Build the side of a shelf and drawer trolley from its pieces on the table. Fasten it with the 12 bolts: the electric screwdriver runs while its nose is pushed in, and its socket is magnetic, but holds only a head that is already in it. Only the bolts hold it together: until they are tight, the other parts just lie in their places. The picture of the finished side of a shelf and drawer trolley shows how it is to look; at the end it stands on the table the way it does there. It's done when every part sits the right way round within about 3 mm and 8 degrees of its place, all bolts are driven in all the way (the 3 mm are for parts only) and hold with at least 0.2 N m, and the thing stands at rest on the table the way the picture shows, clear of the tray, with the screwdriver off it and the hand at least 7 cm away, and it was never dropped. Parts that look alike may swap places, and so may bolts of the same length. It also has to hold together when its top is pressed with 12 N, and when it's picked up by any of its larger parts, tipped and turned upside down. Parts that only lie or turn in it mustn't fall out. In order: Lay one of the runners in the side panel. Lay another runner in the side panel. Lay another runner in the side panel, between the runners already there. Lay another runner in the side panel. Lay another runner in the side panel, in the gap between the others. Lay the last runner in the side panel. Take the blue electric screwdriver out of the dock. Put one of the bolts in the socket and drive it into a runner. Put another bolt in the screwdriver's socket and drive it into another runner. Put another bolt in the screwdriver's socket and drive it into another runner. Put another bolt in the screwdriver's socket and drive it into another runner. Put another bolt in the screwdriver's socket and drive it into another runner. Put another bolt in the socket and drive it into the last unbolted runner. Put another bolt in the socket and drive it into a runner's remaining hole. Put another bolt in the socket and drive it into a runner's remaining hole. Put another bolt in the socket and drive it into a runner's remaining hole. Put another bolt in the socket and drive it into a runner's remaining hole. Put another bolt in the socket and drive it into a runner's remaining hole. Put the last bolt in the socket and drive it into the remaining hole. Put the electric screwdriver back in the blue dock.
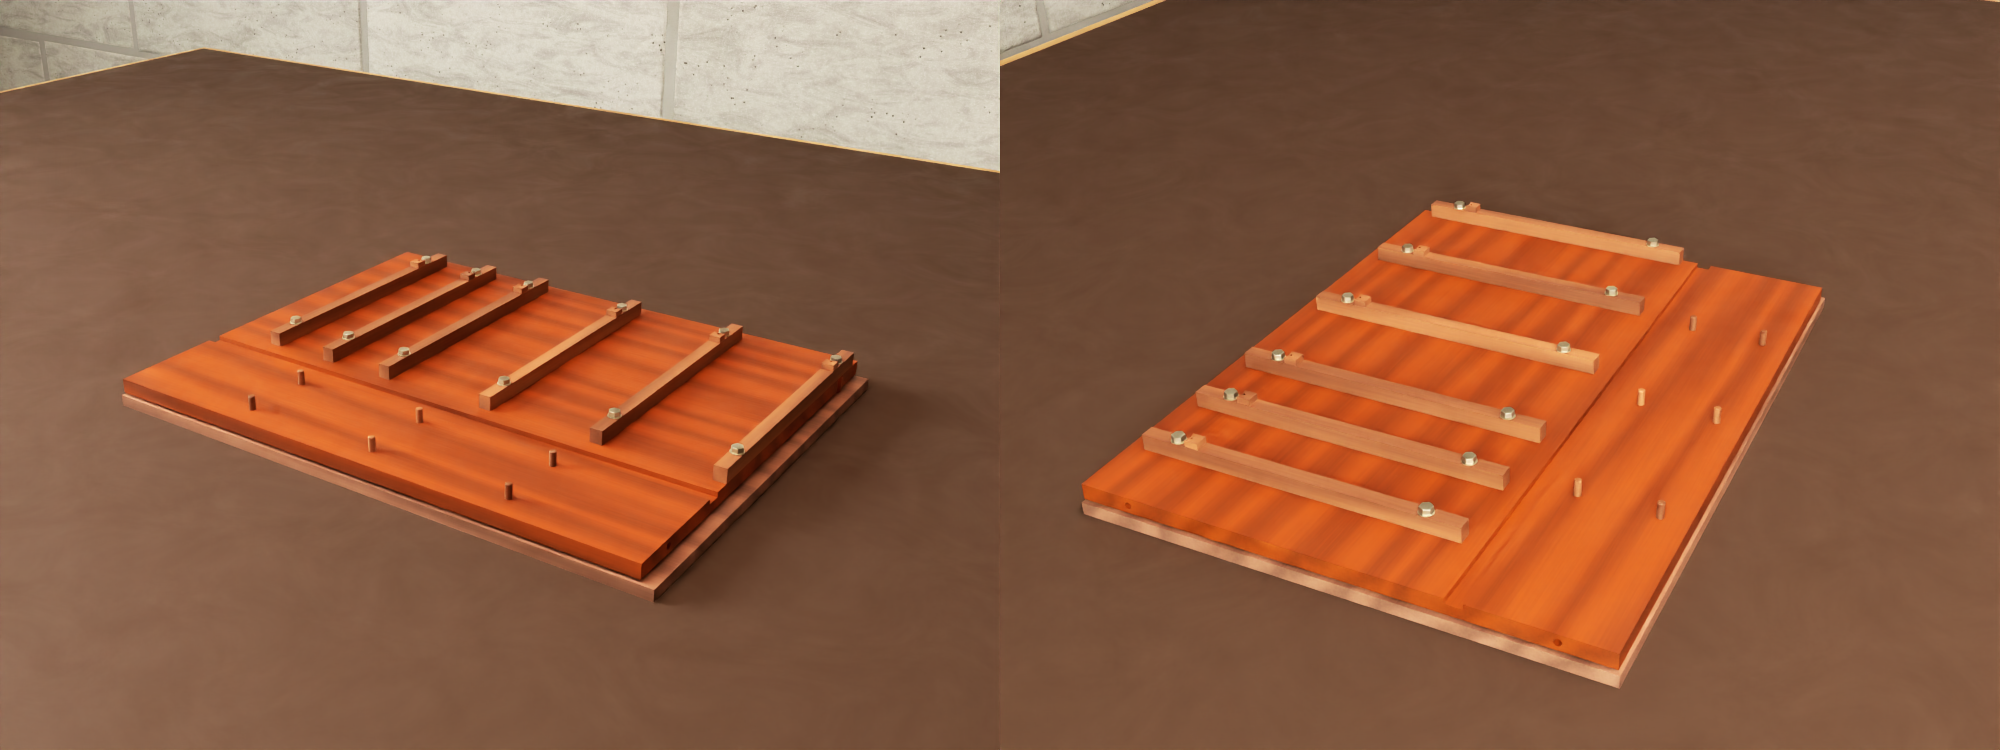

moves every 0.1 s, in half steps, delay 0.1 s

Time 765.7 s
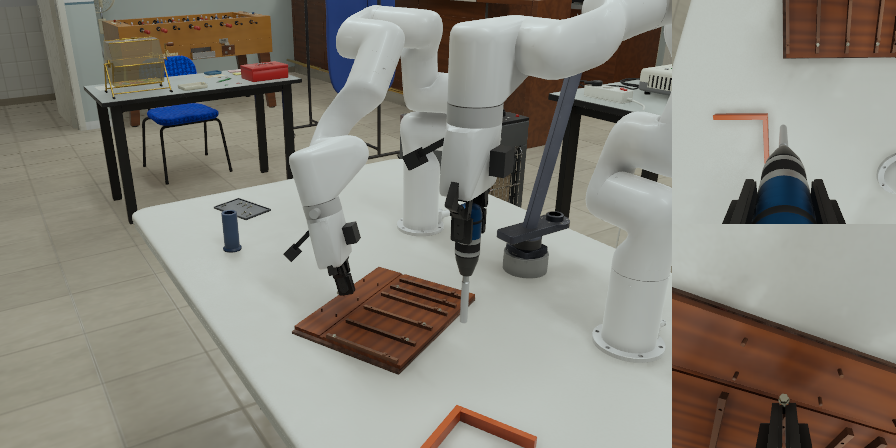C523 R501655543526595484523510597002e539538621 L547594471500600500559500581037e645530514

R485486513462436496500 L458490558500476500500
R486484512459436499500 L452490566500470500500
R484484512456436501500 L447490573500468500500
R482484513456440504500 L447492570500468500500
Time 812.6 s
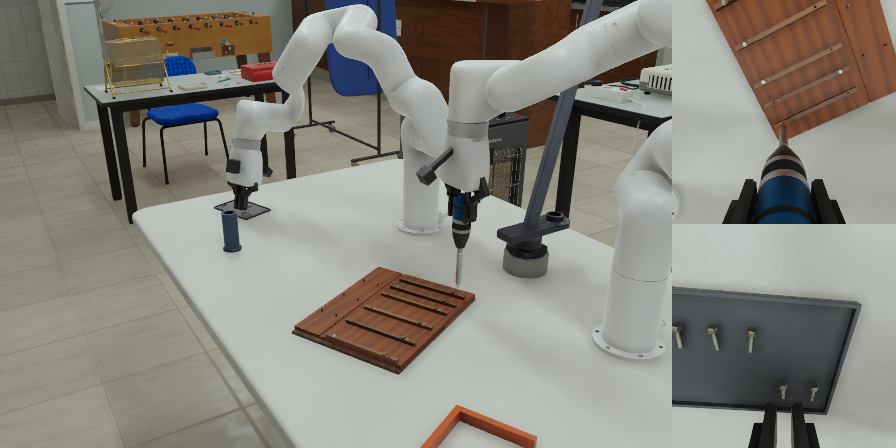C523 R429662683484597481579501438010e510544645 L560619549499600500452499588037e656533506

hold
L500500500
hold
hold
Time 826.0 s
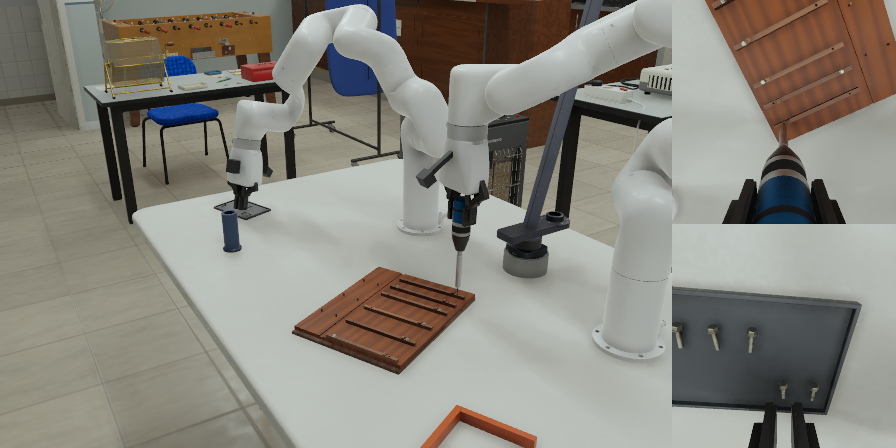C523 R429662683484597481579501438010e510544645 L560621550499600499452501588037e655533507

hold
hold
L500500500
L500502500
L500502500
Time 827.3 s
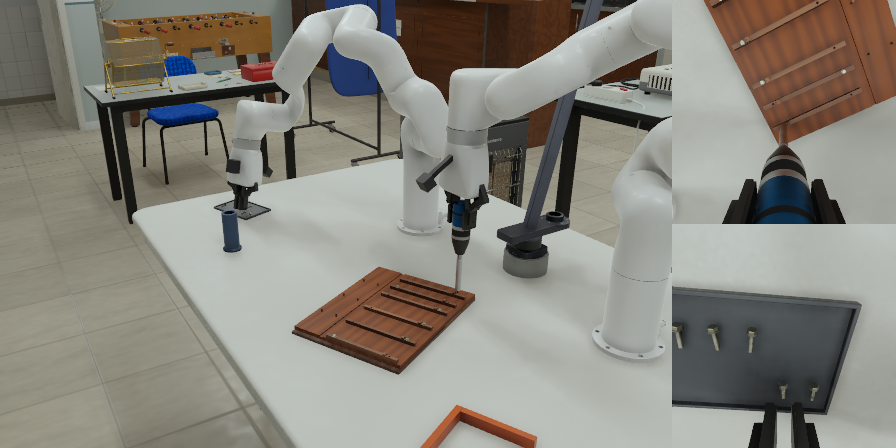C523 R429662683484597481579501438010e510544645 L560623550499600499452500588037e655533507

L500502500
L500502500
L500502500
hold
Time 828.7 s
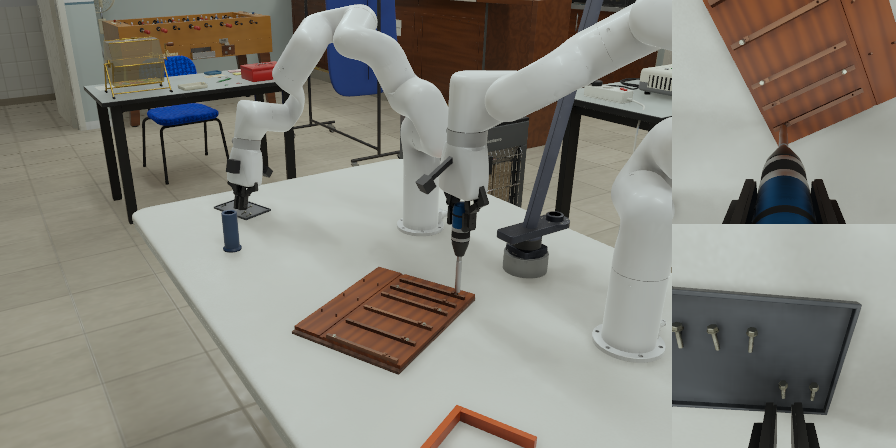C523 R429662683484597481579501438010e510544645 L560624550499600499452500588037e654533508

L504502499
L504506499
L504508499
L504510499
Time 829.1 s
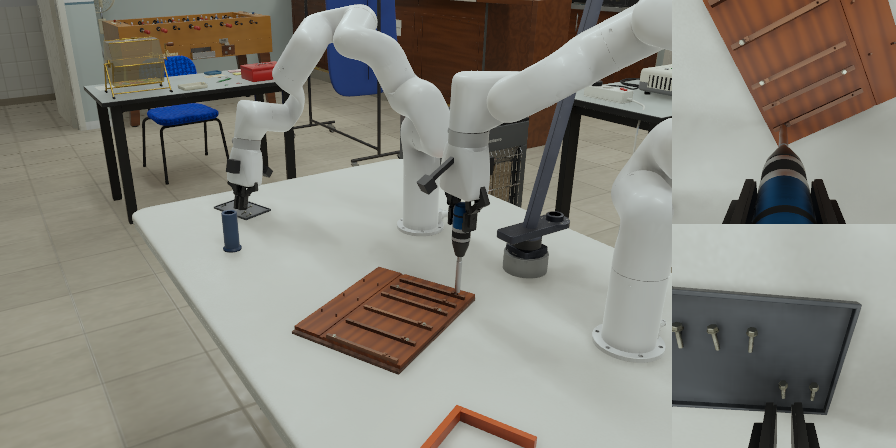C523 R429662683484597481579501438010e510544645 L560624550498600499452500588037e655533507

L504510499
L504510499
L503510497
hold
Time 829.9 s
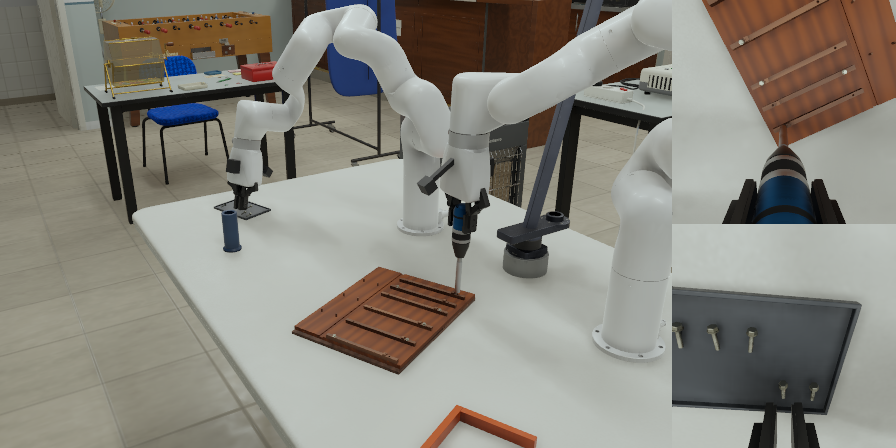C523 R429662683484597481579501438010e510544645 L560624550498600499452500588037e655533507

hold
hold
hold
hold
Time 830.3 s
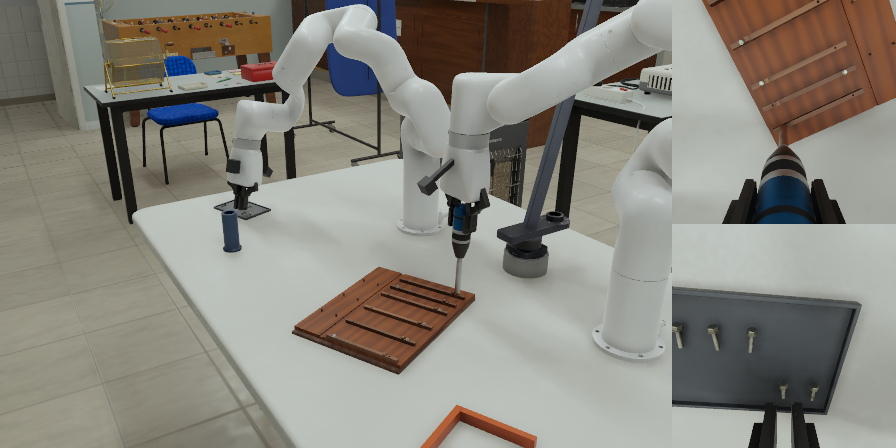C523 R429662683484597481579501438010e510544645 L560625550498600499452500588037e655533507

hold
hold
hold
hold
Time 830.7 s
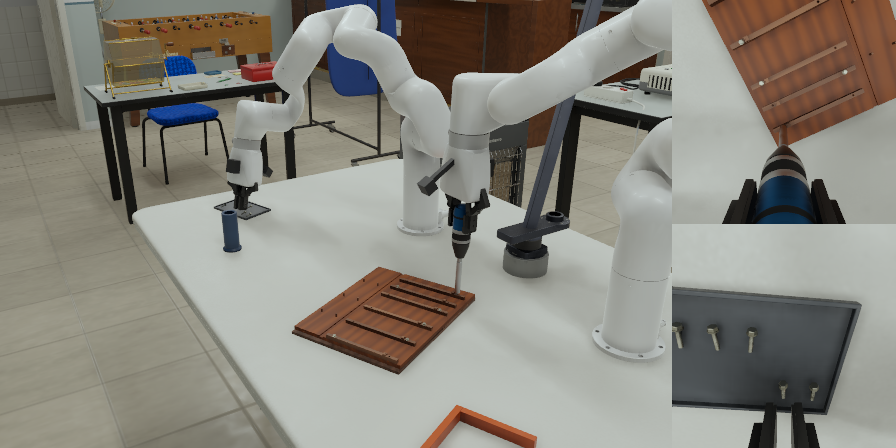C523 R429662683484597481579501438010e510544645 L560625550498600499452500588037e655533507

Le506502522
hold
L504510499
hold
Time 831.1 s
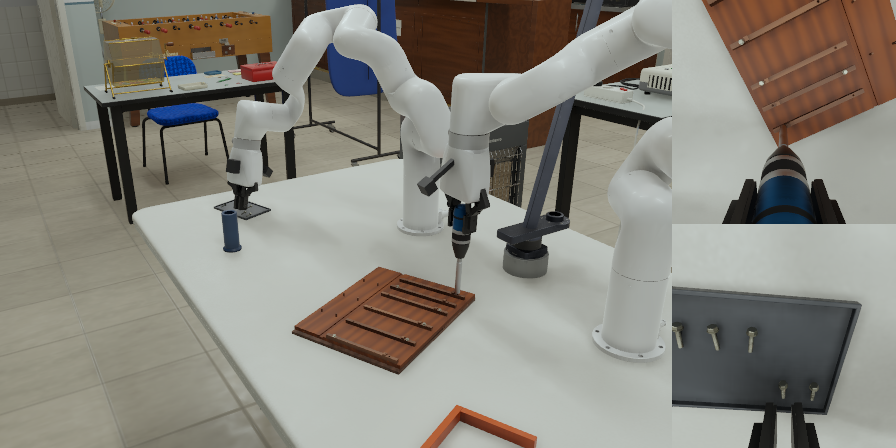C523 R429662683484597481579501438010e510544645 L560625550498600499452500588037e657533510

hold
L504510499
L504512499
hold
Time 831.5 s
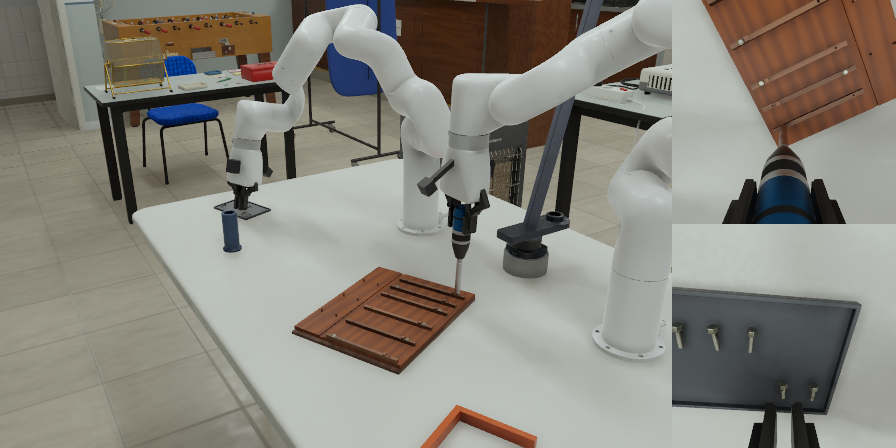C523 R429662683484597481579501438010e510544645 L560625550498600499452500588037e656533510

hold
hold
L506512498
hold
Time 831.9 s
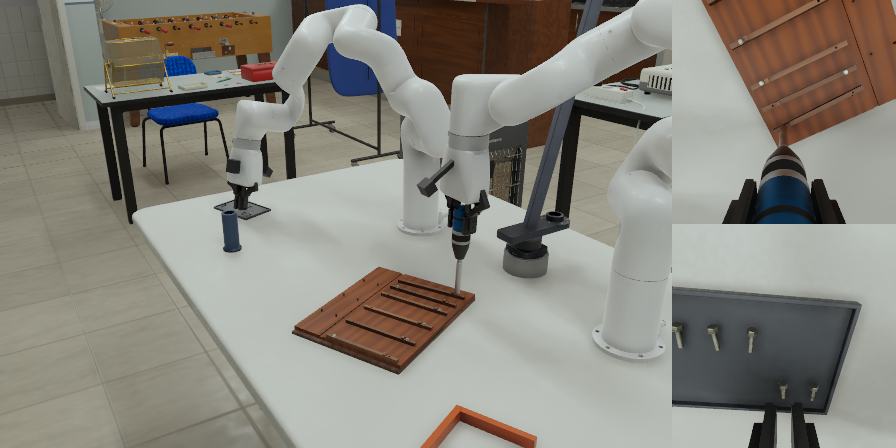C523 R429662683484597481579501438010e510544645 L560625550498600499452500588037e656533510

hold
L504510499
hold
L504512499
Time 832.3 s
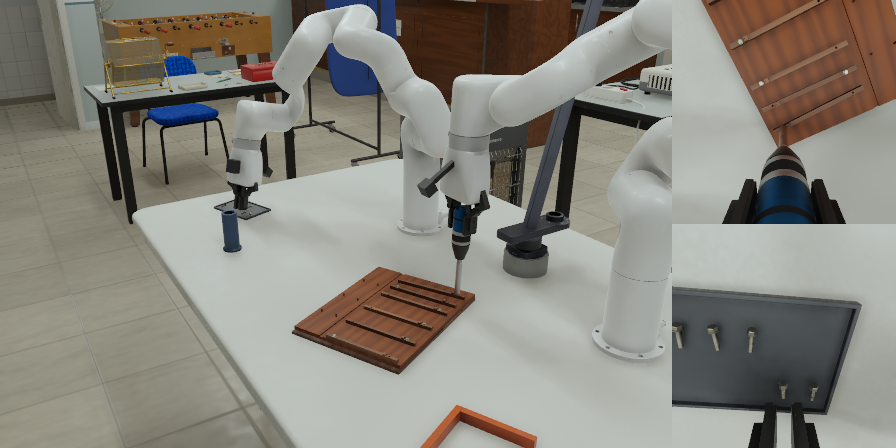C523 R429662683484597481579501438010e510544645 L560625549498600499452499588037e656533510

hold
hold
hold
hold
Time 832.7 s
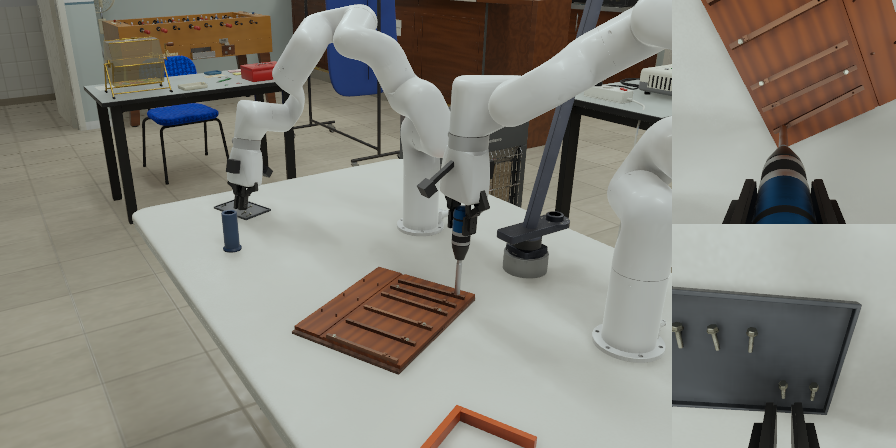C523 R429662683484597481579501438010e510544645 L560626550498600499452500588037e656533510

hold
L504512499
hold
hold
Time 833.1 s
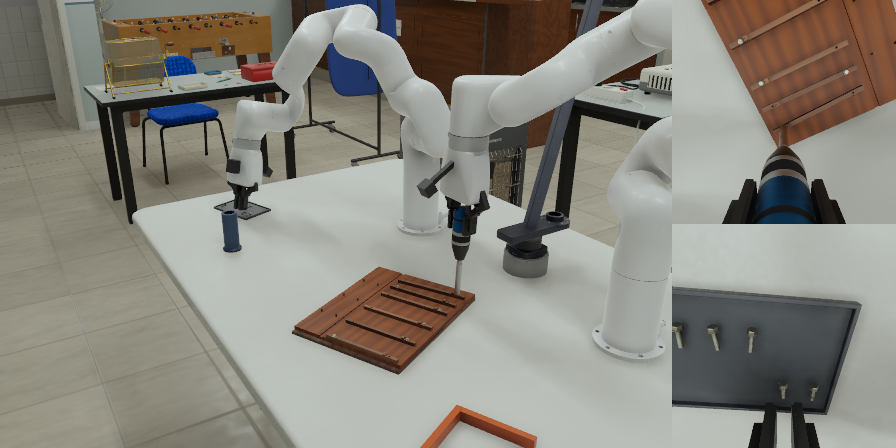C523 R429662683484597481579501438010e510544645 L560626550498600499452500588037e656533510

hold
hold
L506512498
hold
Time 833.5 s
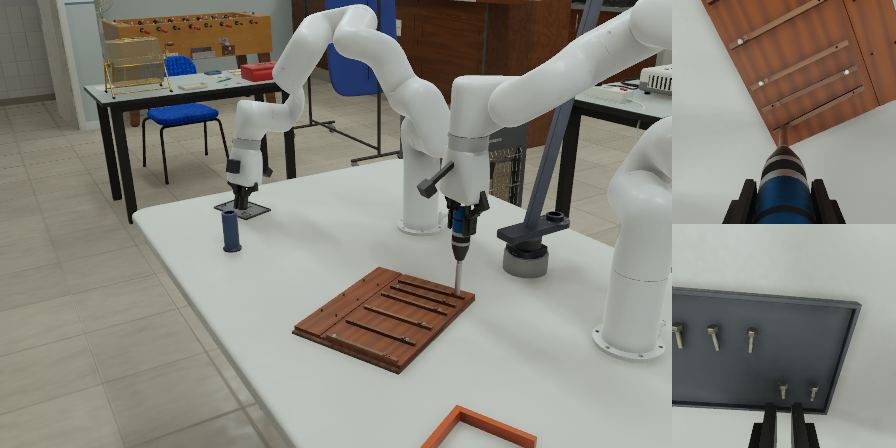C523 R429662683484597481579501438010e510544645 L560626550498600499452500588037e656533510

hold
hold
hold
L504510499
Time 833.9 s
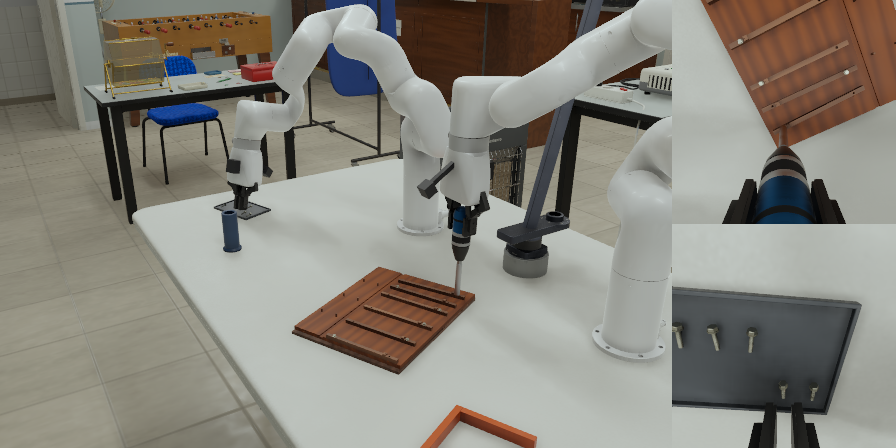C523 R429662683484597481579501438010e510544645 L560626549497600499452499588037e656533510

Le500502518
hold
hold
hold
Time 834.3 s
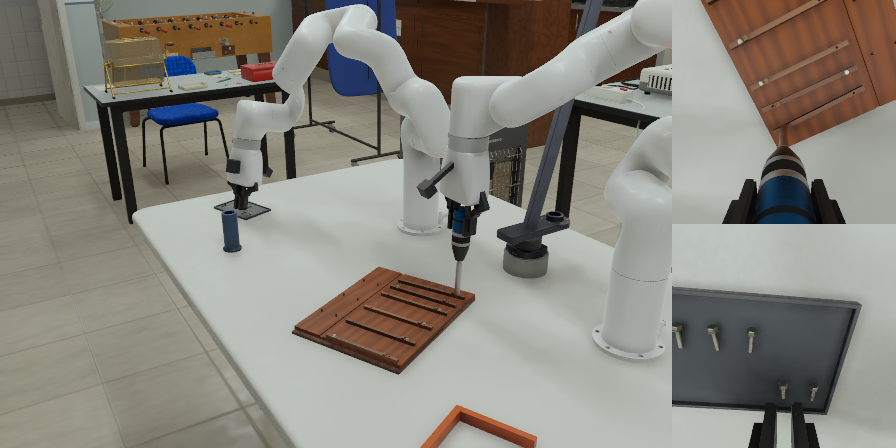C523 R429662683484597481579501438010e510544645 L560626550498600499452500588037e657533512

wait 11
R499502498
R497506500500498500500
R496510498
R498510501499498498500
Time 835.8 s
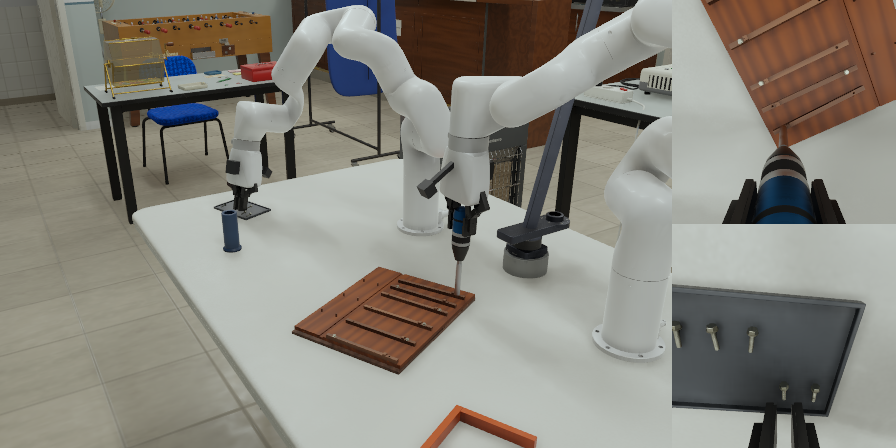C523 R428663683485597481579500439010e509544645 L560626549498600499452500588037e657534512

R499508498
R500508500500500500500
R500508497
R501506502
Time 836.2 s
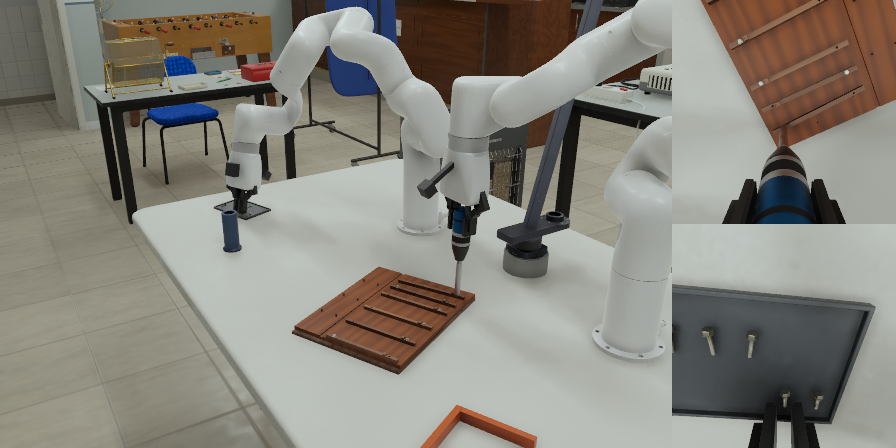C523 R428665682485597480580500440010e507545645 L560626549498600499452500588037e657534512

R501504502
R500502500
R500504500
R500504500
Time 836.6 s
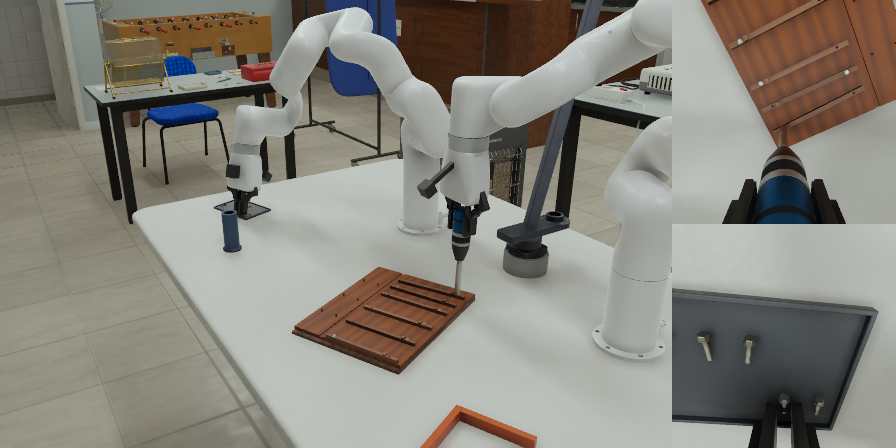C523 R428666682485597480580500440010e507546645 L560626549498600499452500588037e657534512

R500500500 L500498500500500500500
hold
hold
hold
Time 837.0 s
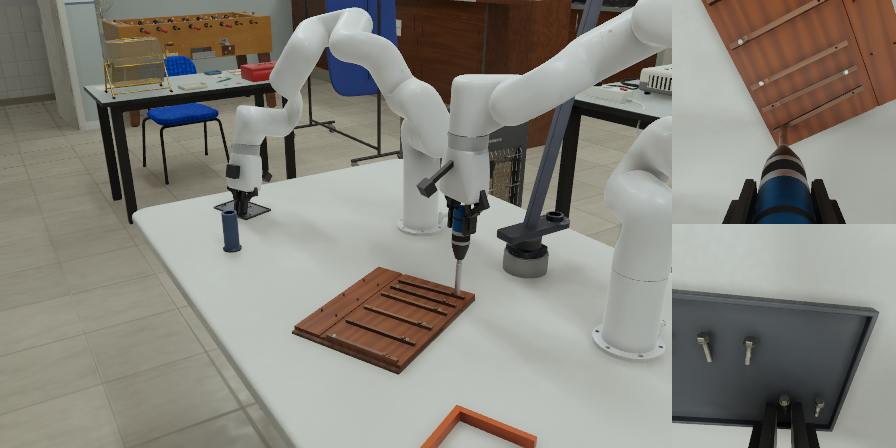C523 R428666682485597480580500440010e507546645 L560625549498600499452500588037e657534512

hold
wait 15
R500500500500500500490
hold
hold
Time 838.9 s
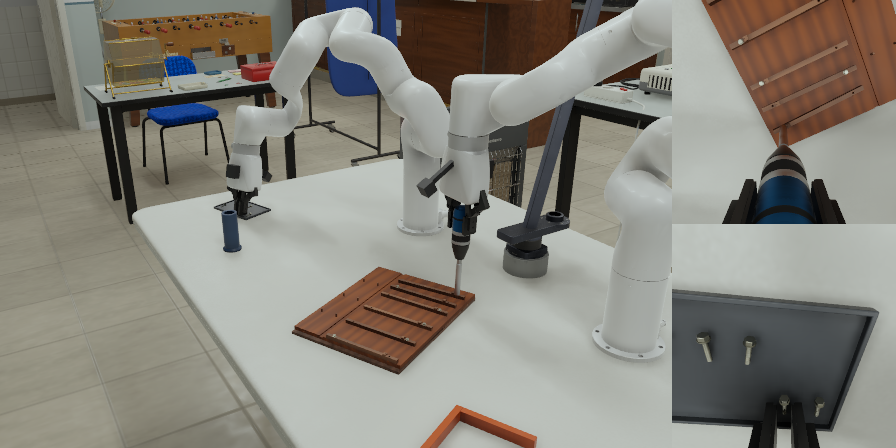C523 R428666682485597480580500440010e507546645 L560625549498600499452500588037e657534512

hold
hold
hold
hold
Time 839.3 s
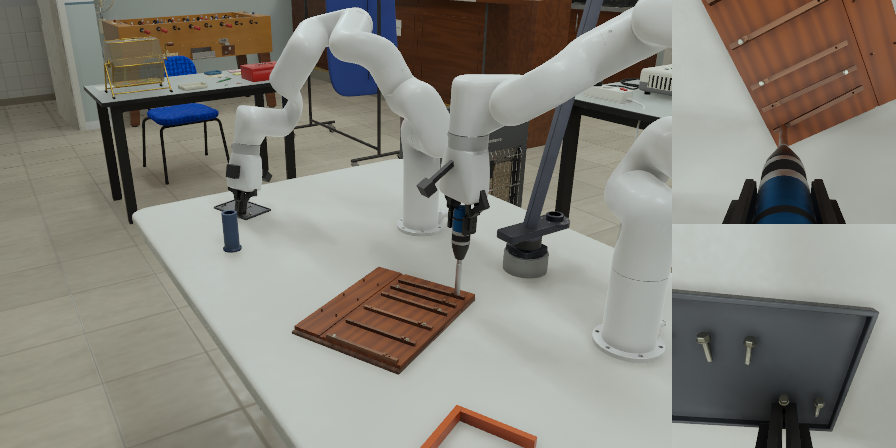C523 R428666682485597480580500440002e507546645 L560625549498600499452500588037e657534512

hold
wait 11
R500488500
R502468499500498500500
R503450495501488502500
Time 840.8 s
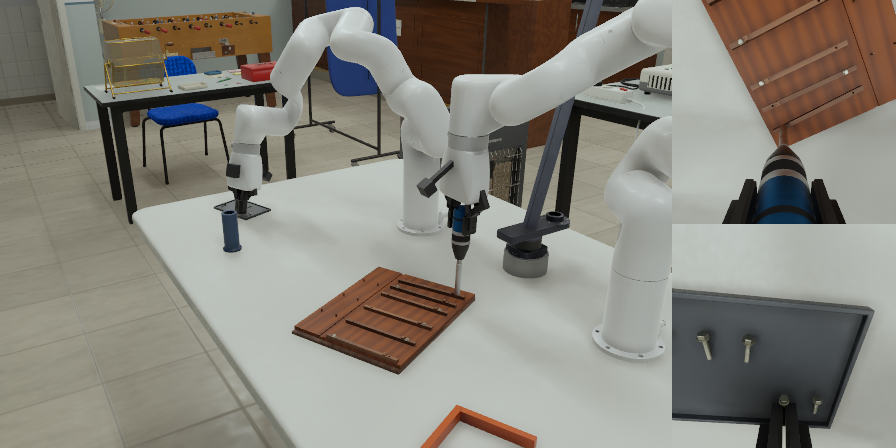C523 R429664682485597480580500440002e507545645 L560625549498600499452500588037e657534512

R507448483502472499500
R512448471502458499500
R516442464501448502500
R520438459501442504500
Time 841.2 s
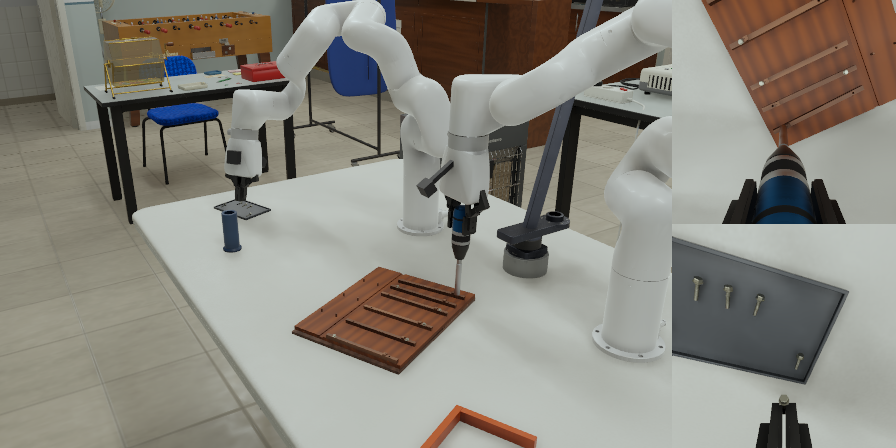C523 R431651677490597478593502464002e517539646 L560625549498600499452500588037e657534512

R523440456500440503500
R523444453498440501500
R524444452497440503500
R523448450495440504500
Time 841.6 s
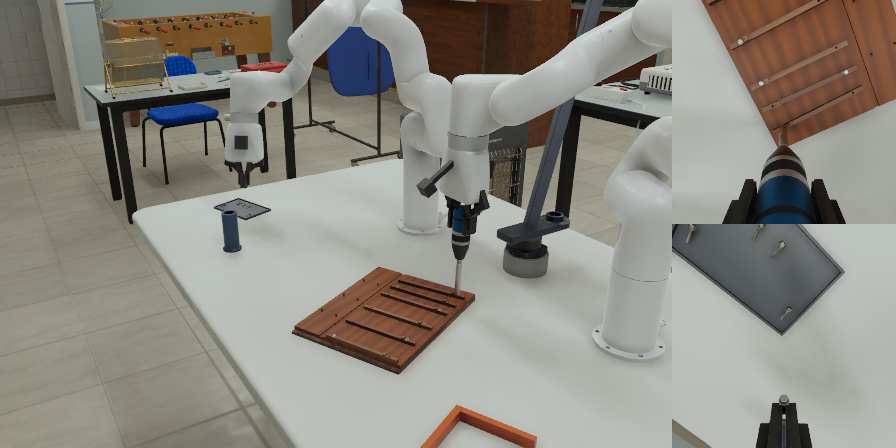C523 R435640669496597475600505502002e525535649 L560625549498600499452500588037e657534512

R523452453495442504500
R523456450494440505500
R525462446492440507500
R529472442491440505500
